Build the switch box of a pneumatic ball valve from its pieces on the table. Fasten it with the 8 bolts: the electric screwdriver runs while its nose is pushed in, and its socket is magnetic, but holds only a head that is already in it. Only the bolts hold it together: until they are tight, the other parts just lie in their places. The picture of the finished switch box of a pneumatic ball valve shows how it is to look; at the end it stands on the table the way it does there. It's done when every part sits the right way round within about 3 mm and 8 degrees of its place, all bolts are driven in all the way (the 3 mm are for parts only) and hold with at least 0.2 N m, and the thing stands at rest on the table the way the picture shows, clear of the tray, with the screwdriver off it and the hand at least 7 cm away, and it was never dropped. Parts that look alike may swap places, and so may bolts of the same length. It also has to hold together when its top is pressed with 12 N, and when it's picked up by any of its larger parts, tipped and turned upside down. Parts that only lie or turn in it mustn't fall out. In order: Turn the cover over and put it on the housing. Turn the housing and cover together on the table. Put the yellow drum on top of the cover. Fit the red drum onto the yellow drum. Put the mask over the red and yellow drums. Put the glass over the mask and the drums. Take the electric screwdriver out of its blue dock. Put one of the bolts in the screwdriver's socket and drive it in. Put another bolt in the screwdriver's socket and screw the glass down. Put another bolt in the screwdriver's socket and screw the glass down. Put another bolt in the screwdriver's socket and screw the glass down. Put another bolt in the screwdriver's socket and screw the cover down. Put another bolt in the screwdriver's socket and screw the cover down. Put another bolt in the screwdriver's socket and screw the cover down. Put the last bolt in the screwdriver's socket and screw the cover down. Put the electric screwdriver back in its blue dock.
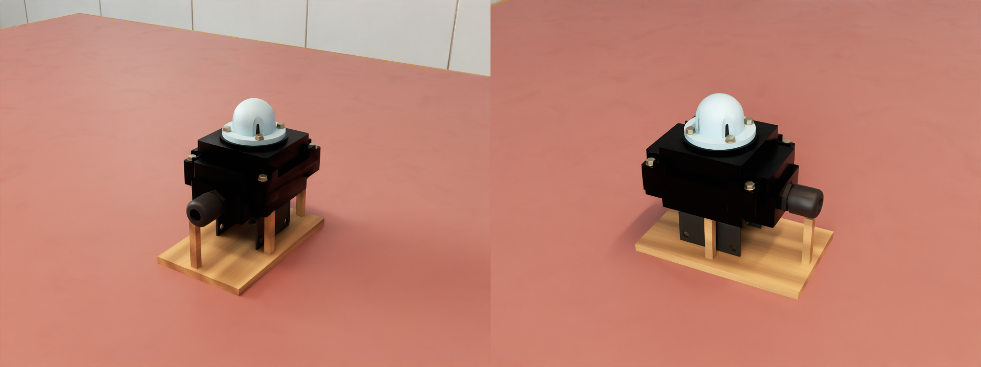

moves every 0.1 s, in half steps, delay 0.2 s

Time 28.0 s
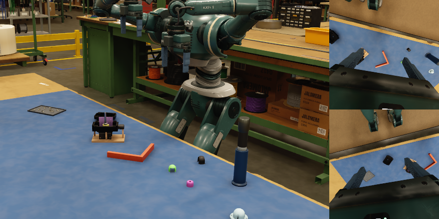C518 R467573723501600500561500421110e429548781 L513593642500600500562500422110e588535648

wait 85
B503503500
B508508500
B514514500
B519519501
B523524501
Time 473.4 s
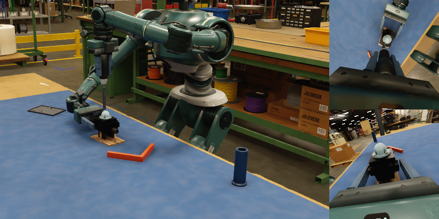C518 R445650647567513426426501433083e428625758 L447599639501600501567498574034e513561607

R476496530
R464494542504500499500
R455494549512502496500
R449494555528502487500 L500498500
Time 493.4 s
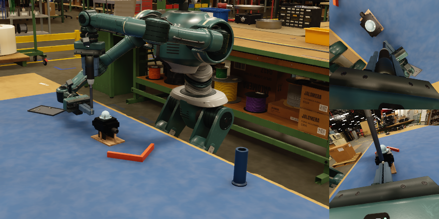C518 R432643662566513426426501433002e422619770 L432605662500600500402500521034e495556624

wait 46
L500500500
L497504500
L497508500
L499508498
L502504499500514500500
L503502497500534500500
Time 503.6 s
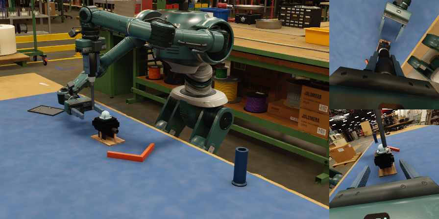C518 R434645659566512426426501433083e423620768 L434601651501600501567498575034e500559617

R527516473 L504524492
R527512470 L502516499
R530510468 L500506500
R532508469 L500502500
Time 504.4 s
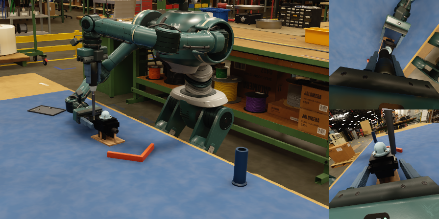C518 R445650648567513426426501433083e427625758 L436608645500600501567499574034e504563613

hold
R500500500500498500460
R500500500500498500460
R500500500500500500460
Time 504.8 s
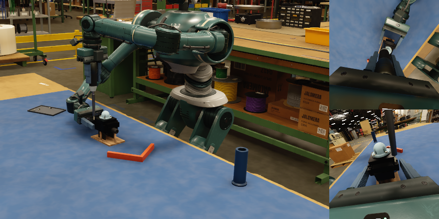C518 R445651647566513426426501433083e427625758 L436608645500600501567499574034e504563613

R500500500500500500460
R500500500500500500490
R500500500500500500490
R500500500500500500490
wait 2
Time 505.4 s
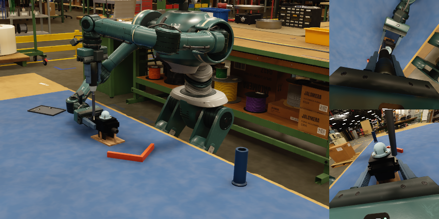C518 R445651647567513427426501433071e427625757 L436608645500600501567499574034e504563613

hold
hold
hold
hold
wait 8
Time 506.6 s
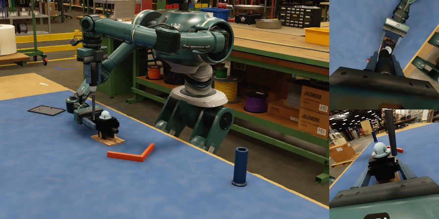C518 R445651647567513427426501433071e427625757 L436608645500600501567499574034e504563613

hold
hold
hold
hold
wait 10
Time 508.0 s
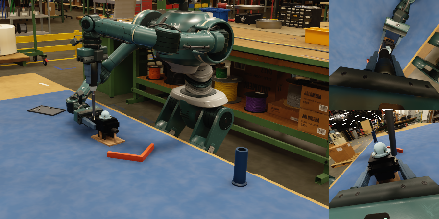C518 R445651647567513427426501433071e427625757 L436608645500600501567499574034e504563613

hold
hold
hold
hold
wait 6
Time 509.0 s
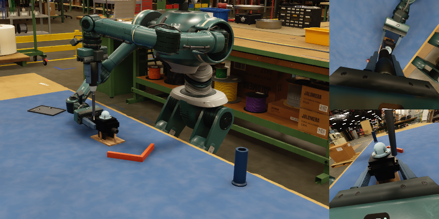C518 R445651647567513427426501433071e427625757 L436608645500600501567499574034e504563613

hold
hold
hold
hold
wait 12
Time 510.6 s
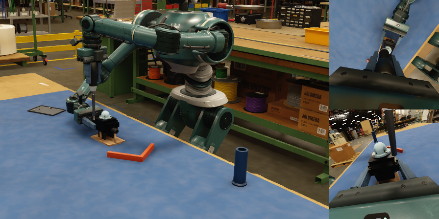C518 R445651647567513427426501433071e427625757 L436608645500600501567499574034e504563613

hold
hold
hold
hold
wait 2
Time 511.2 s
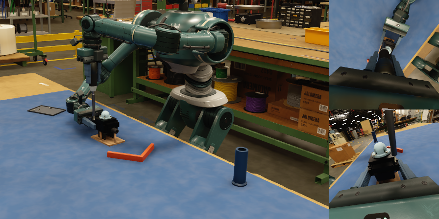C518 R445651647567513427426501433071e427625757 L436608645500600501567499574034e504563613

hold
hold
hold
hold
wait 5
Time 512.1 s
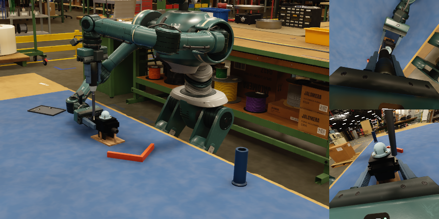C518 R445651647567513427426501433071e427625757 L436608645500600501567499574034e504563613

hold
hold
hold
hold
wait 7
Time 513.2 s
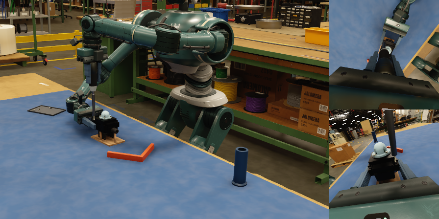C518 R445651647567513427426501433071e427625757 L436608645500600501567499574034e504563613

hold
hold
hold
hold
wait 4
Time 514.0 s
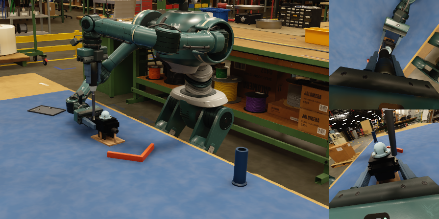C518 R445651647567513427426501433071e427625757 L436608645500600501567499574034e504563613

hold
hold
hold
hold
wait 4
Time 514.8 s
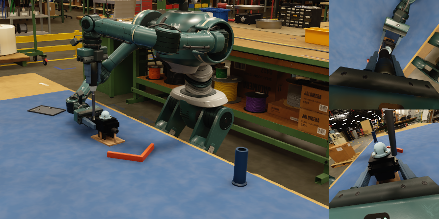C518 R445651647567513427426501433071e427625757 L436608645500600501567499574034e504563613

hold
L497500500
L496502498
L499504498
L500504500
L503502500
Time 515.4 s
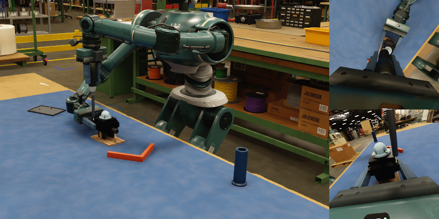C518 R445651647567513427426501433071e427625757 L435608645500600501567499574034e504563613

hold
L500498500
hold
hold
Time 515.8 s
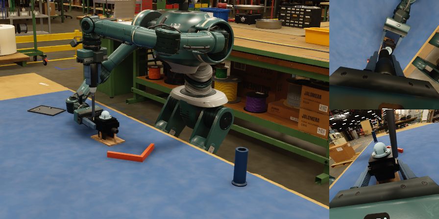C518 R445651647567513427426501433071e427625757 L436609645500600501567499574034e504564613

hold
hold
L502500499
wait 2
L500500500
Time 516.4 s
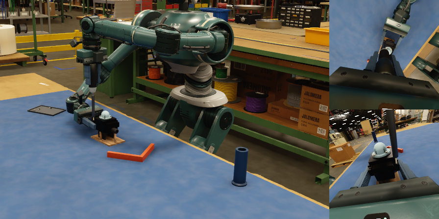C518 R445651647567513427426501433071e427625757 L436609645500600501567499574034e504564613

L500502503
L500506503
L501506502
L500504500
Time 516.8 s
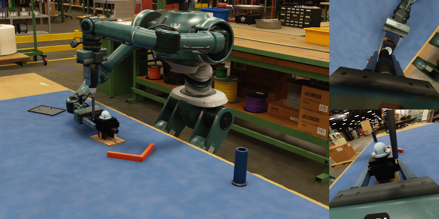C518 R445651647567513427426501433071e427625757 L436610645500600501567499574034e504564613

hold
hold
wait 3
L501500502
L501506502
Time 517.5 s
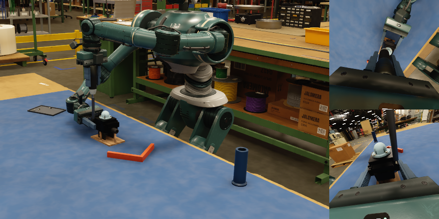C518 R445651647567513427426501433071e427625757 L435611645500600501567499574034e504564613

L500512500
L500514500
L500514500
hold
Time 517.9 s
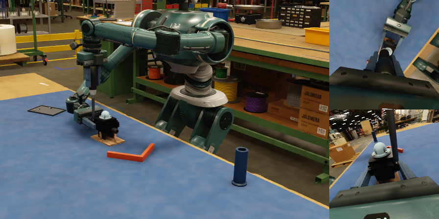C518 R445651647567513427426501433071e427625757 L436612645500600501567500574034e504565613

L500510500
L500512500
hold
hold
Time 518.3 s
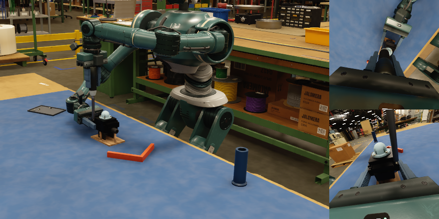C518 R445651647567513427426501433071e427625757 L435612645500600501567500574034e504565613

L501512502
hold
hold
L500512500
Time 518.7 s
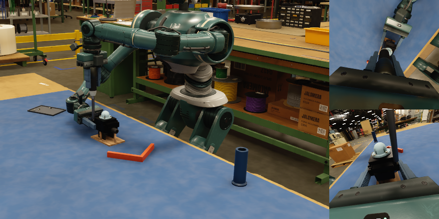C518 R445651647567513427426501433071e427625757 L436612645500600500567500575034e504565613

hold
L500512500
hold
L500514500
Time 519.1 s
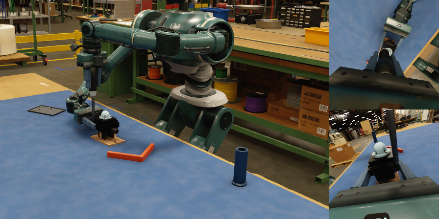C518 R445651647567513427426501433071e427625757 L435613645500600501567500575034e504565613

hold
hold
hold
hold
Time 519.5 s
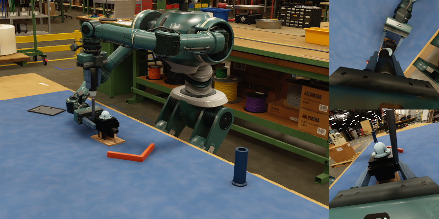C518 R445651647567513427426501433071e427625757 L435613645500600501567500574034e504565613

hold
hold
L501514502
hold
